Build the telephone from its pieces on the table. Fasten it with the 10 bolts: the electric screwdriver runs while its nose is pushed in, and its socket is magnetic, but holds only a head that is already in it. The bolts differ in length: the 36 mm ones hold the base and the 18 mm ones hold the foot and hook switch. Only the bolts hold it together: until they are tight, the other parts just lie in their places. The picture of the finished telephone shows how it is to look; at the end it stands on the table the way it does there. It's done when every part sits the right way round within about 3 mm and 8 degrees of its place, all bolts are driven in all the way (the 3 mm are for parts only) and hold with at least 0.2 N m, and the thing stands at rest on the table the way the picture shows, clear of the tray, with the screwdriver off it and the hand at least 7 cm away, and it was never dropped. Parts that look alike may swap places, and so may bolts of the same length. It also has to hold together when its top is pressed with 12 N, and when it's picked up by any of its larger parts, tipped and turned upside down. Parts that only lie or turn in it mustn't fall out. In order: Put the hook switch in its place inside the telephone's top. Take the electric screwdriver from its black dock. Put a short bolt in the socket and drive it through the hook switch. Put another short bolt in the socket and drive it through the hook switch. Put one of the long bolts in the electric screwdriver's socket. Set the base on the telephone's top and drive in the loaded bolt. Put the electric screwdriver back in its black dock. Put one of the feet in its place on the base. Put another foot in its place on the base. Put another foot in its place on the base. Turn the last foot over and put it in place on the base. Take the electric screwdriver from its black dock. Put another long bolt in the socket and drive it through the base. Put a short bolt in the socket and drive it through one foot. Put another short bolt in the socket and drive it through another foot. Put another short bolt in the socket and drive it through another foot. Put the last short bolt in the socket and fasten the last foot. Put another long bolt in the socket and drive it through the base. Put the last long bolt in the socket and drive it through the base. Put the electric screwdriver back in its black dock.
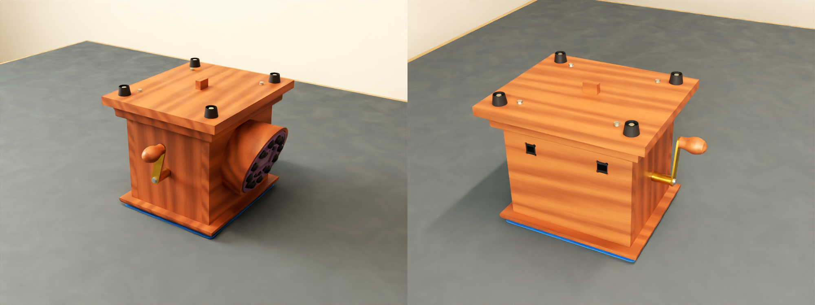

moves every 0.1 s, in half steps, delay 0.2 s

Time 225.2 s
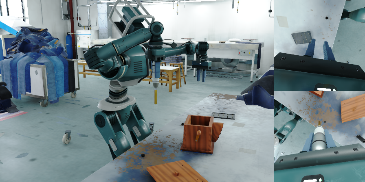C514 R520563573497600500531501405031e453540569 L600596695500600500422500563025e594550768

L574568517500480497495
L577570517500480497500
L581570519500480500495
L578566519500480500500
L571564520500482497500
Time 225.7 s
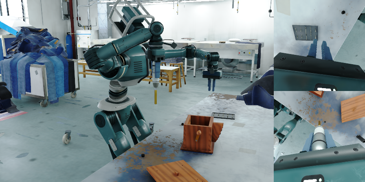C514 R520563573497600500531501405031e453540569 L619614700500600500413500549011e594557769

L563558518500484497500
L557550515499486499500
L543538510499488499500
L529528508
L517514505501496499500
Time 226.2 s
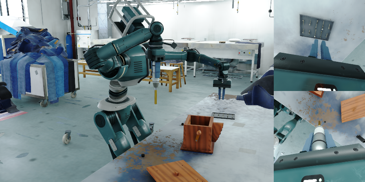C514 R520563573497600500531501405031e453540569 L636629704500600500406500535010e595563765

L507506501
hold
L500500500
hold
hold
hold
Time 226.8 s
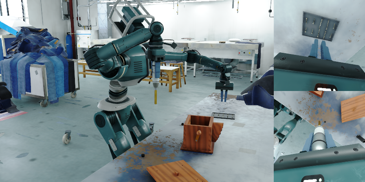C514 R520563573497600500531501405031e453540569 L639632705501600501405501533010e596565763

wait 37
L500500500500496500500
L501500499499488499500
L501500499499476499500e501494499
L501502499500466500500
L503502494500452500500
L504504493500436500500
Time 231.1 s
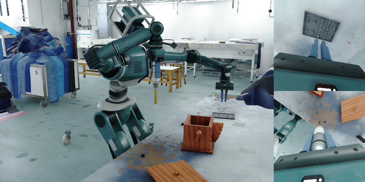C514 R520563573497600500531501405031e453540569 L639632705501600500403501524010e596564763

L505502494499426499500
L505502494499422499500
L505502491499422499500
L505502491500426500500
L505502491500426500500
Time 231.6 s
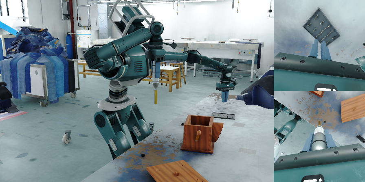C514 R520563573497600500531501405031e453540569 L640632702501600501405502468010e596565762

L505502494499422499500
L505502494499420499500e503496491
L504502493500420500500
L505502491500422500500
L505502494500422500500
